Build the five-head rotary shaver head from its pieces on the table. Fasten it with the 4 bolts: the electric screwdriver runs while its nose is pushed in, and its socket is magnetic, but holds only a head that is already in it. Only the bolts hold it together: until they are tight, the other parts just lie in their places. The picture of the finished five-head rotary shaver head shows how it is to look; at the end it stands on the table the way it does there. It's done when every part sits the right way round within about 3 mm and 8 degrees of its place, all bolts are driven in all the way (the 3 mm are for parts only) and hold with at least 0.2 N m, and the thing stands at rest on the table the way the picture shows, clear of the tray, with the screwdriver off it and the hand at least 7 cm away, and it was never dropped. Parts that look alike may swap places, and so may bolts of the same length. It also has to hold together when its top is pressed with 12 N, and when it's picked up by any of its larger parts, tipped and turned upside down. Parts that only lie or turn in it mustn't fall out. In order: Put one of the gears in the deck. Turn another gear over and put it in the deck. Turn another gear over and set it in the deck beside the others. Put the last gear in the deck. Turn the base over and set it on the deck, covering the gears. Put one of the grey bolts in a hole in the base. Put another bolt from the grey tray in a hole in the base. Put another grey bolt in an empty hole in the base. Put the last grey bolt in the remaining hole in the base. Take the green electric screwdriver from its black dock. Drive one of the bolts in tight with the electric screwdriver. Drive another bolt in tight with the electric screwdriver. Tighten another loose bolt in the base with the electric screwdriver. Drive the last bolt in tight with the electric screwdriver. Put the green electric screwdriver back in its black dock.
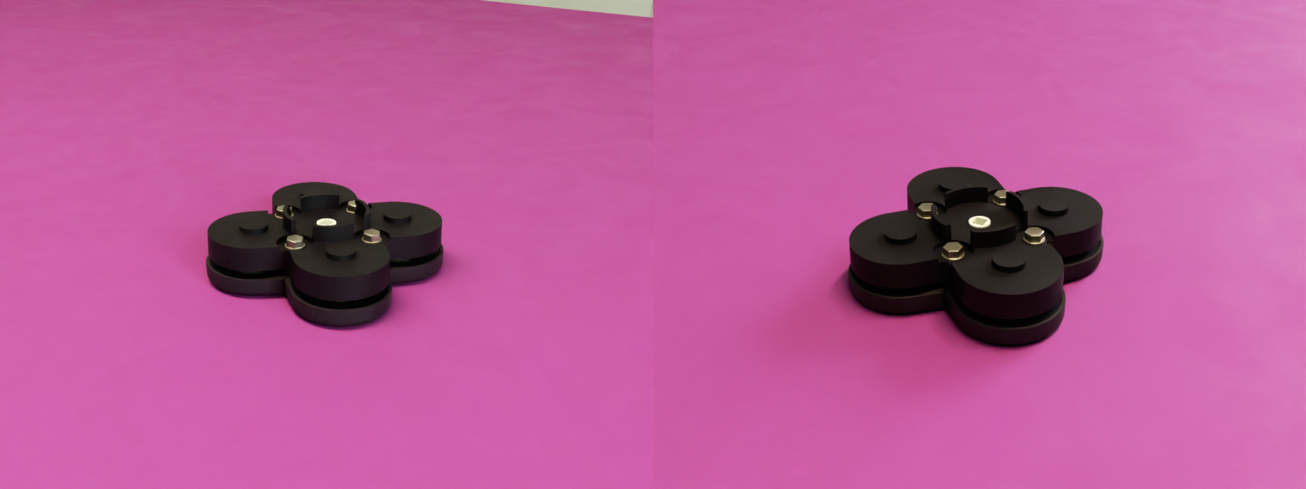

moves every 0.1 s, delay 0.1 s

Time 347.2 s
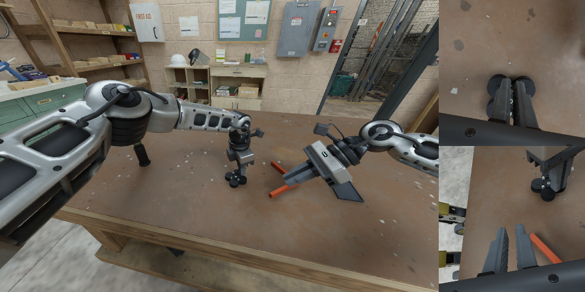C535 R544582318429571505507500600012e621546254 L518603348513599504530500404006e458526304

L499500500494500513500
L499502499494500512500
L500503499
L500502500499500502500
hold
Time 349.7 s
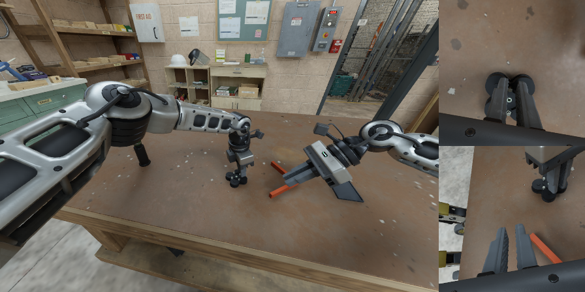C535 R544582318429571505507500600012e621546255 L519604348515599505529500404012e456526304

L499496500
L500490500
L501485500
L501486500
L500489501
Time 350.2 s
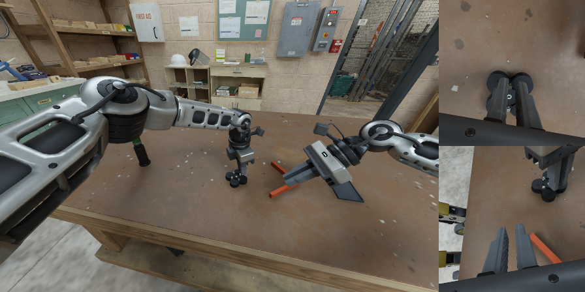C535 R544582318429571505507500600012e621546254 L518600347515599505529500404012e455523304

L500493501
hold
hold
hold
hold
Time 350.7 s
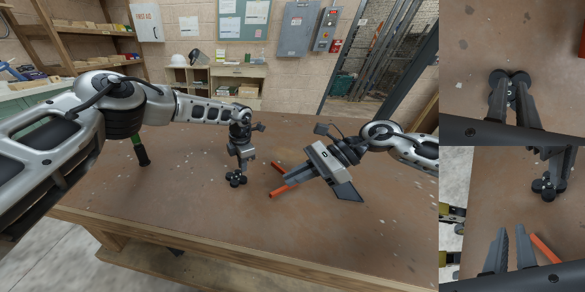C535 R544582318429571505507500600012e621546254 L519598348515599505529500404012e455522304

hold
hold
hold
hold
hold
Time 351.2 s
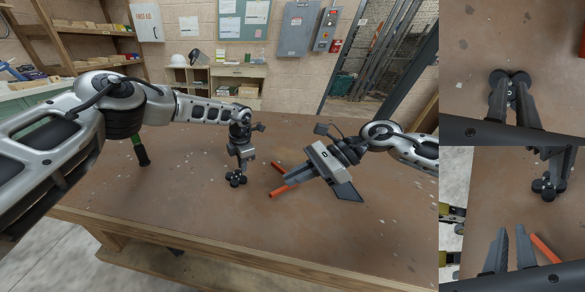C535 R544582318429571505507500600012e621546254 L519598348515599505529500404012e455522304

hold
hold
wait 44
R499501501500500500505 L499500500
R494503506501501502500 L493498499501500499500
R488505512501504505510 L483496499502499497500
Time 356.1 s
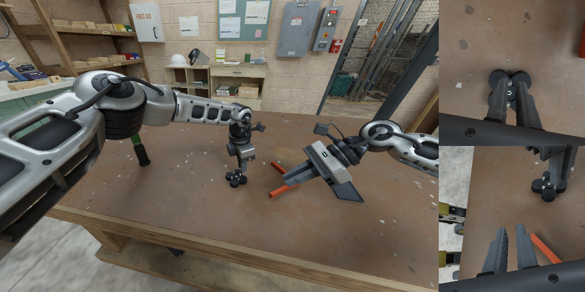C535 R543582319429570505507500600017e620546255 L518598347515599505529500404012e454522304

R480508521502507508500 L471494498502498495500
R473511528503509511512 L461493496503498493500
R469514533503511513500 L455491495504498492500
R468514534503512514509 L454490495504498491500
R470516532503511513500 L455491495503498491500
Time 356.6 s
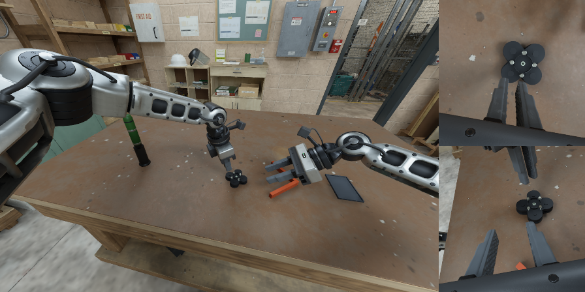C535 R531587332419556519522499598048e614555263 L500594346526596512533503406012e427514301

R473518528503509511500 L455492495503498492500
R478521521502506508500 L454491496504498492500
R484521513501503505500 L453489496504498492500
R489517507501502502500 L453489497504498492500
R494512504501501500505 L454489497503498491500
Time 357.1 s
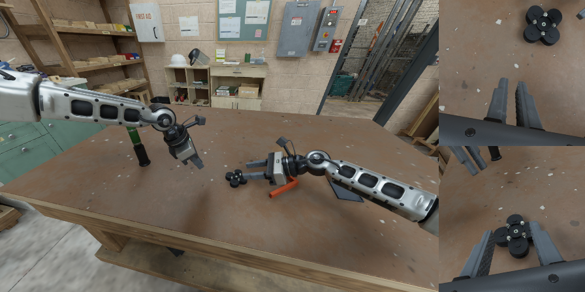C535 R519597343414542530533500594048e606566268 L475589343540590520537504407012e398514288

R497506502 L453489498503498491500
R499502500 L452489499503498492500
L452488499504498492500
L453488500504498491500
L453489501503498491500
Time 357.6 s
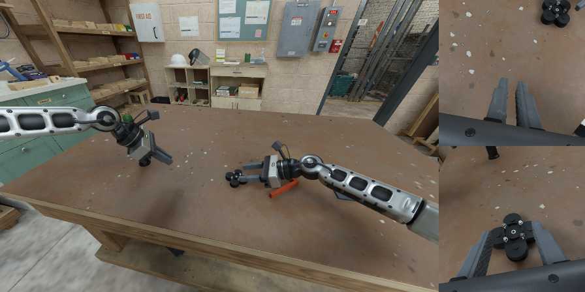C535 R517600344415542531533499594053e605566268 L450582342553580528541505409012e378524268

R500500500499500500503 L453490503503498491500
L452490505503499491500
R500500500500500500494 L451491507503499492500
L452490509504498492500
L454489511504498491505
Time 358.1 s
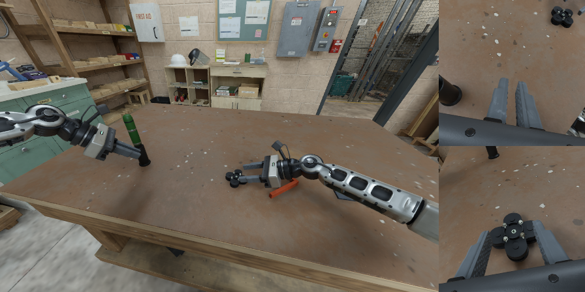C535 R517600344415543530533500594056e605566268 L424577344564569534544503410012e372532255

R500500500500500500504 L456489516503498491500e501499504
L460491522503499491526
L467493528504499492500
L475496531503498492525
L488499530502498494500
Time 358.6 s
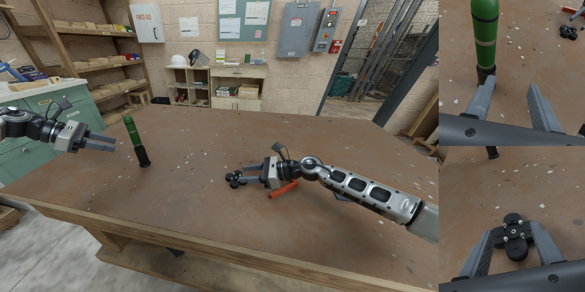C535 R517601344415543530534500594050e605567268 L403573355573555540547501412058e375533264

L499503525502499496500
L505505516
L506505508
L504502503
L502501501500500500504
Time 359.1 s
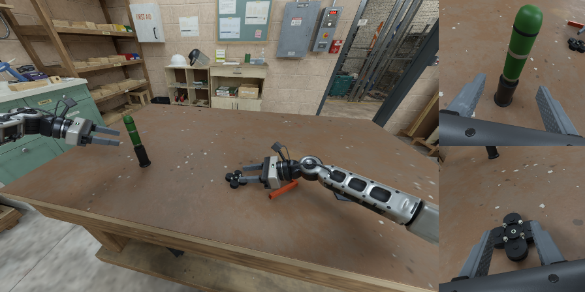C535 R517601344415543530533500594050e605567268 L403575364576550541548500412069e380535272

hold
hold
L500500500500500500497
hold
hold
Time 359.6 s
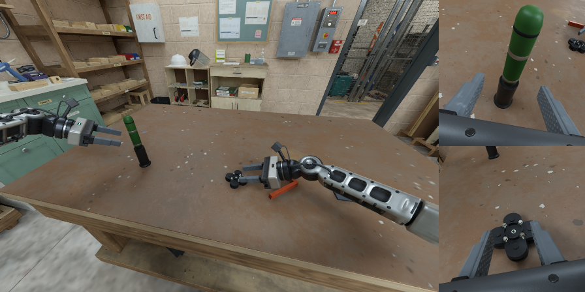C535 R517601344415543530533500594050e605567268 L404575364576550541548500412070e380535273

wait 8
L500500500500500500497
R499501501 L503501502500500500507
R498502501 L507503504500500500492
R495504501 L513507507
R493506502 L519510510500500500486
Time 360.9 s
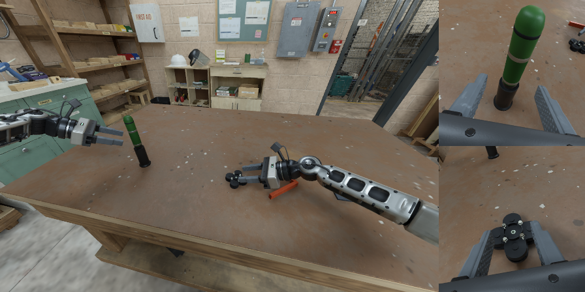C535 R516602344415543530533500594050e604567269 L406576366576550541548500412059e381536274

R493507502 L524513512
R494507502 L525515512500499500497
R496507501 L522514511
R498506500 L517510509500500500500
R499506500 L511507506
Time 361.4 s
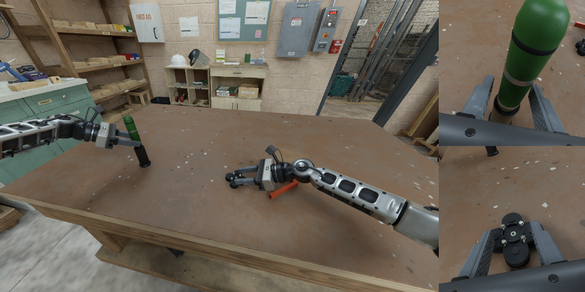C535 R514605345415542530533500594050e601570270 L418583372576550542548500412048e385538279

R500507500 L506503504
R501509500 L503502502
R501512500 L501501501
R501513499
R501514498 L499501501500500500460
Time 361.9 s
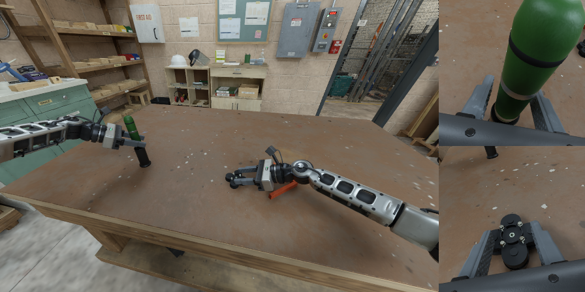C535 R513605346414540531534500594050e601571270 L420584373576550542548500412048e386539281

L499501501500500500460
L500500501500500500460
hold
hold
L500501501499500500490
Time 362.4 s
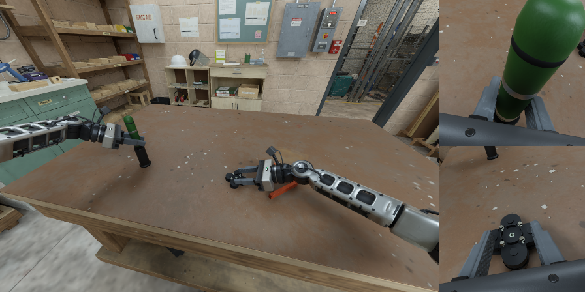C535 R514605346414540531534500594050e601571270 L420584373576550542548501412031e386539281

L500501501499500500490
L500501501500500500490
hold
hold
hold
hold
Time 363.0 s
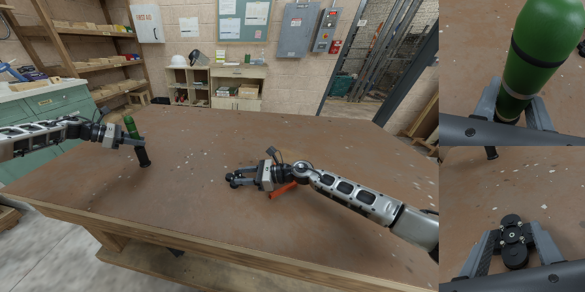C535 R514605346414540531534500594050e601571270 L420584373576550542548501412031e386539281

hold
hold
hold
hold
hold
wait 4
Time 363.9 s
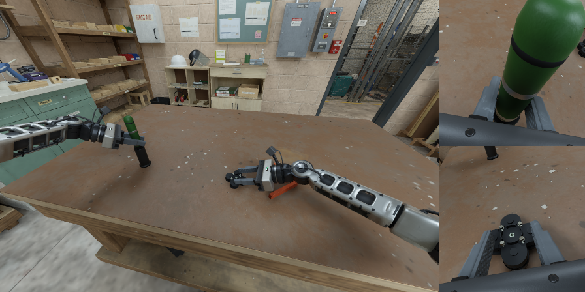C535 R514605346414540531534500594050e601571270 L420584373576550542548501412031e386539281

L500497501
L500492501
L500481501
L500472502
L500467502
L501467501
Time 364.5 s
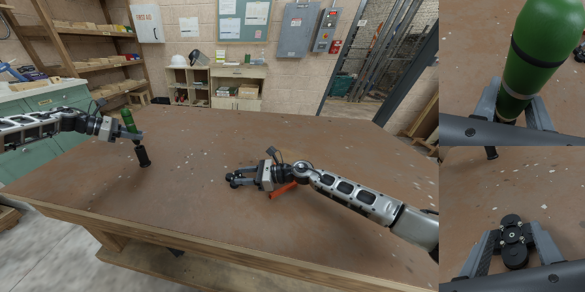C535 R514605346414540531534500594050e601571270 L420573373576550542548501412031e385534279

L502468500
L505470499500501500500
L515478495500503500500
L526488491500505500500
L537498487499506500500e498493496
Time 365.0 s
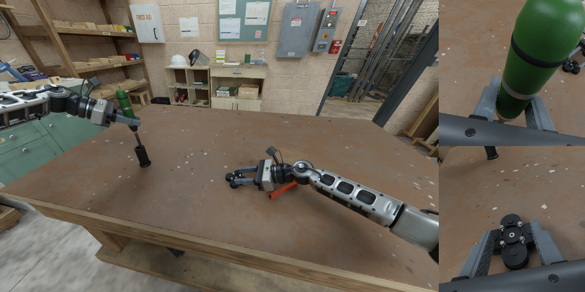C535 R514605346414540531534500594050e601571270 L426560371577550539545501410031e384529278

L545503484499507499500
L549505483500508499500
L549507483500509500500
L550507482500509500500
L550507481500508500500
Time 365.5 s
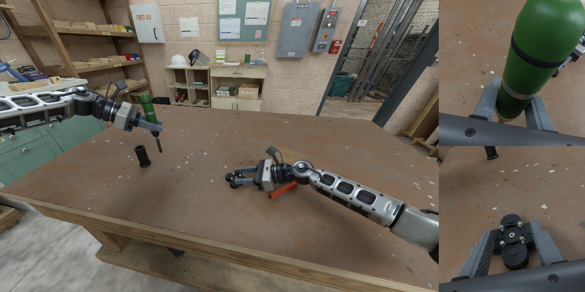C535 R514605346414540531534500594050e601571270 L451563361582550527531500405031e385528278

L549507482500508500500
L549507483500508500500
L548507484500508500500e514496515
L548506484500508500500
L548505483500508500500
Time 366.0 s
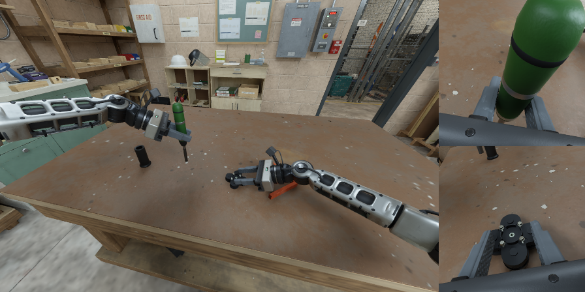C535 R514606346414540531534500594050e600572270 L477567352585550515517501401031e391527285

L548505482499508500500
L548504483499508500500
L548505484500509500500
L542507486500508500500
L533509488500506500500
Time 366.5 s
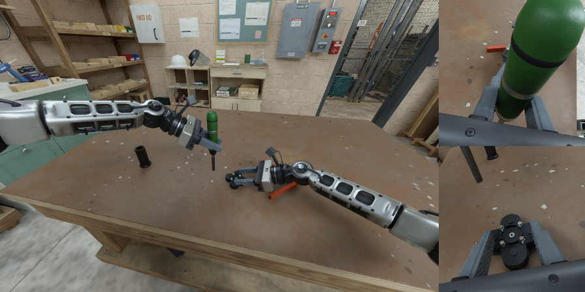C535 R513606346414540531534500594050e600572270 L502570343586551501501500400031e403528295

L521512492500504499500
L511515495
L504513499
L501509500
L500505501500500501500
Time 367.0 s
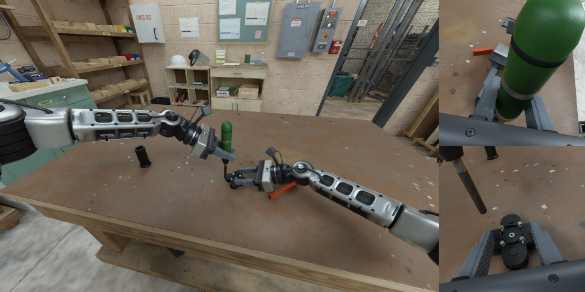C535 R514606346414540531534500594050e600572270 L509576340587550498498500400031e407531297

hold
hold
hold
hold
hold
hold
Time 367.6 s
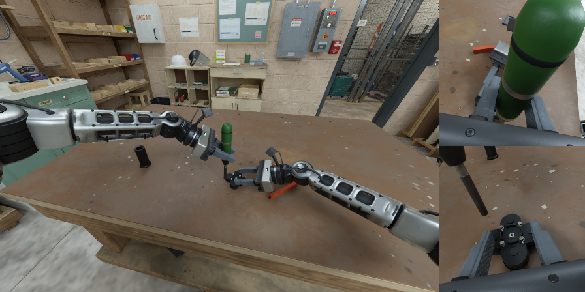C535 R514606346414540531534500594050e600572270 L509576340586550498498500400031e407531297

hold
hold
hold
L501500502
L504500503
L508501505
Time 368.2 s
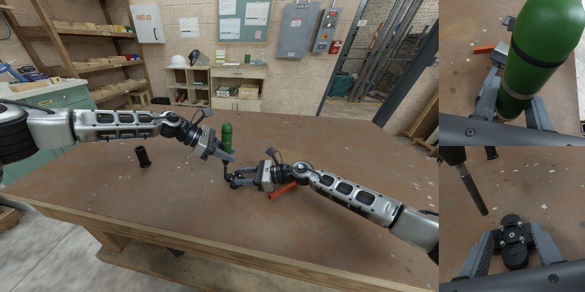C535 R514606346414540531534500594050e601572270 L510576341586550498498500400031e408531298

L512502507
L514502507
L512501506
L508499504
hold
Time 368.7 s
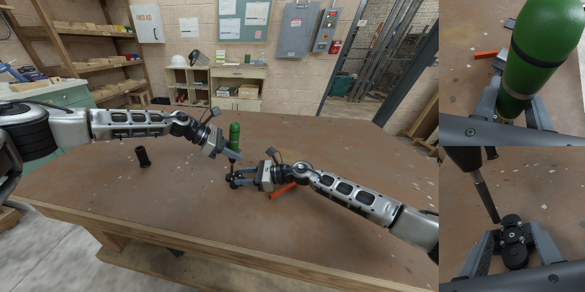C535 R514606346414540531534500594050e600572270 L515577343586551498498500400031e413532301

hold
hold
hold
hold
hold
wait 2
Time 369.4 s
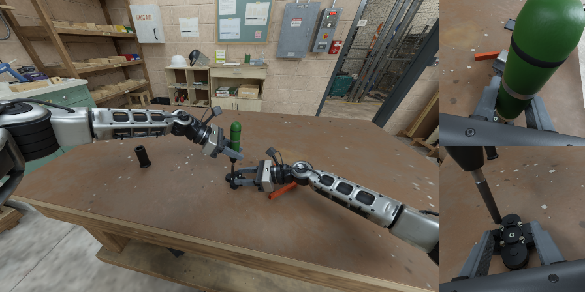C535 R514606346414540531534500594050e600572270 L516577343586550498498500400031e414532301

hold
hold
L500501501
L500503501
L500505501
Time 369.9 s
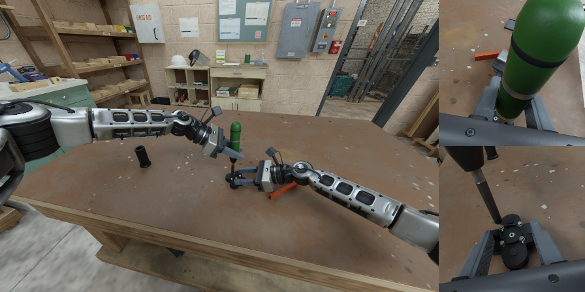C535 R514606346414540531534500594050e600572270 L515577343586550498498500400031e414532301

L500505501
L500504501
hold
L500502501
L500502501
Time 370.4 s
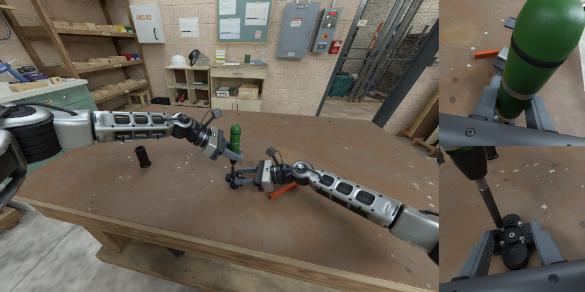C535 R514606346414540531534500594050e600572270 L516579343586550498498500400031e414533301

L500502501
hold
L499501501
hold
L499501501
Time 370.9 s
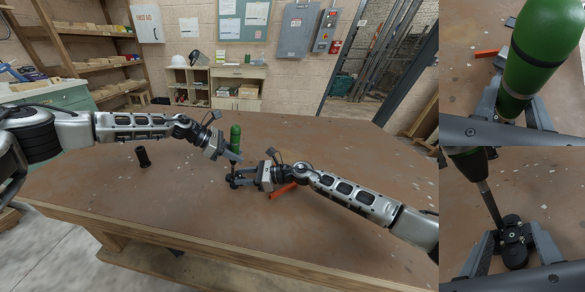C535 R514606346414540531534500594050e600572270 L515580343586550498498500400031e414534301

L500501500
L501501499
L502501500
L501501502
L500501503
L499501503
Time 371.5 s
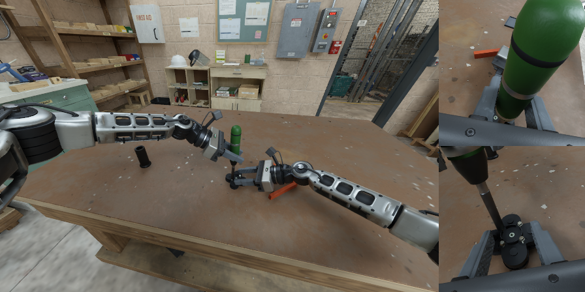C535 R514606346414540531534500594050e600572270 L516580343586551498498500400031e414534301

L498501501
hold
L500501501
L501501501
L501502501
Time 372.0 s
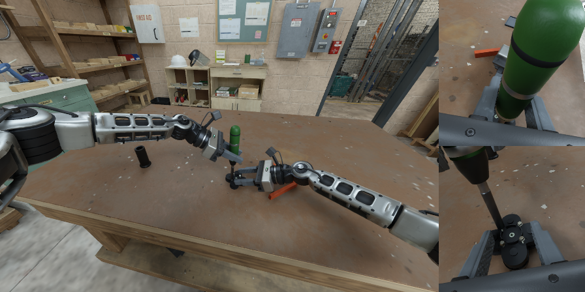C535 R514606346414540531534500594050e600572270 L515580343586550498498500400031e414534301

L500503501
L500503501
L500505501
L500506501
L500506501
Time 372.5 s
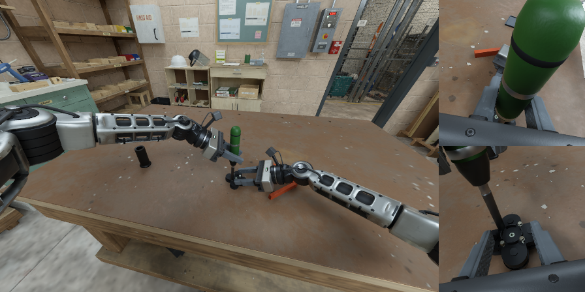C535 R514606346414540531534500594050e600572270 L516581344586550498498500400031e414534301

L500507501
hold
hold
L501506500
hold
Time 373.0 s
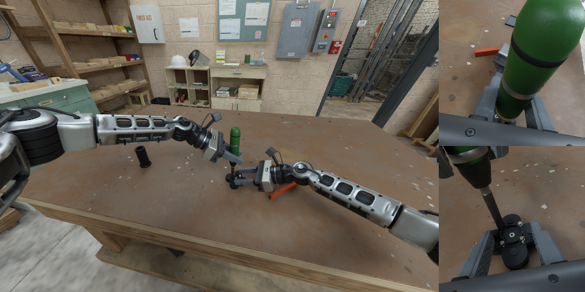C535 R514606346414540531534500594050e600572270 L516581344586550498498500400031e414535301

hold
hold
hold
hold
hold
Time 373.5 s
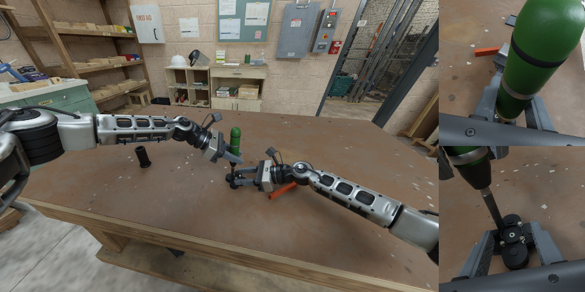C535 R514606346414540531534500594050e600572270 L516581344586551499498501400031e414535301

L500506501
hold
L501507500
hold
hold
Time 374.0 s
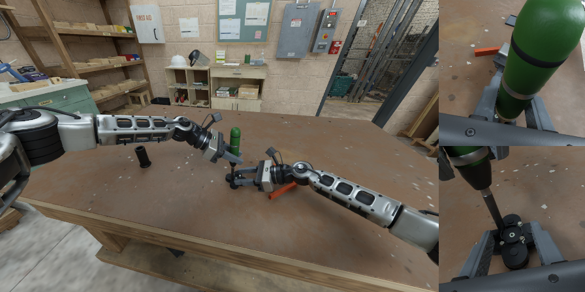C535 R514606346414540531534500594050e600572270 L516582344586551499498501400031e414535301

hold
L500507501
hold
hold
hold
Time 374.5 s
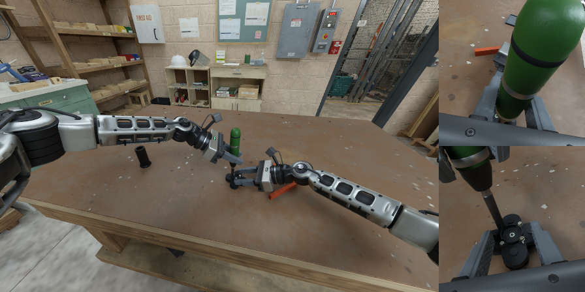C535 R514606346414540531534500594050e600572270 L516582344586550498498500400031e414535301

L501507500
hold
hold
L500507500
hold
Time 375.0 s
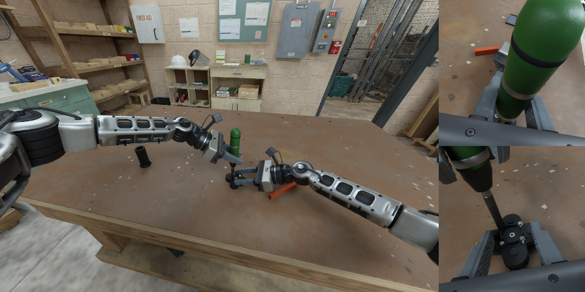C535 R514606346414540531534500594050e600572270 L516582344586551499498501400031e414535301

hold
hold
L500507501
L500508500
hold
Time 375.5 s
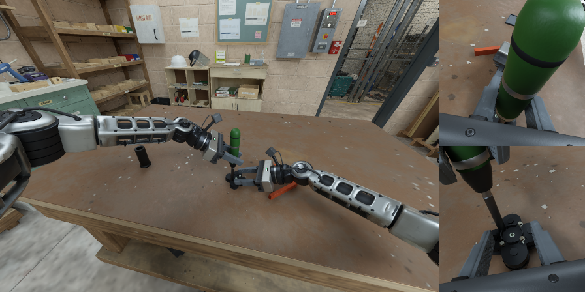C535 R514606346414540531534500594050e600572270 L516582344586550499498500400031e414535301

hold
hold
hold
hold
hold
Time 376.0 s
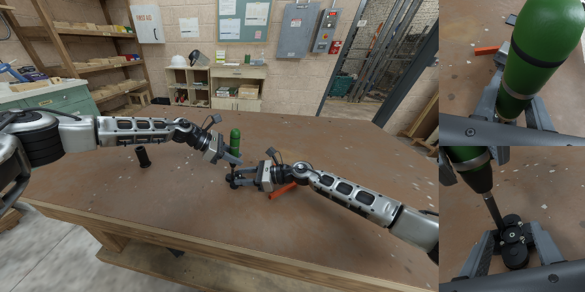C535 R514606346414540531534500594050e600572270 L516582344586550499499500400031e414535301

hold
hold
hold
hold
hold
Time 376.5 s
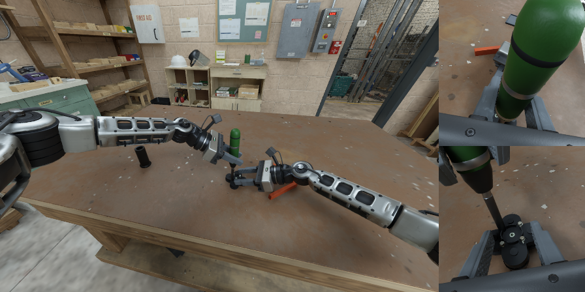C535 R514606346414540531534500594050e600572270 L516582344586550499498501400031e414536301

hold
hold
hold
hold
hold
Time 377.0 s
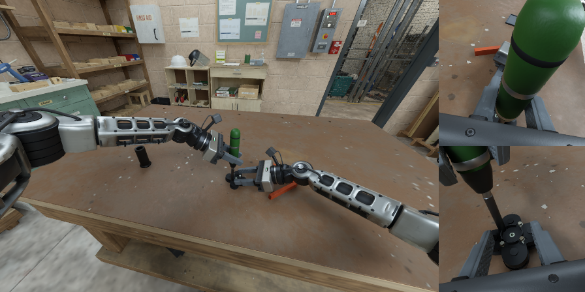C535 R514606346414540531534500594050e600572270 L516582344586550499498501400031e414536301

hold
hold
hold
hold
hold
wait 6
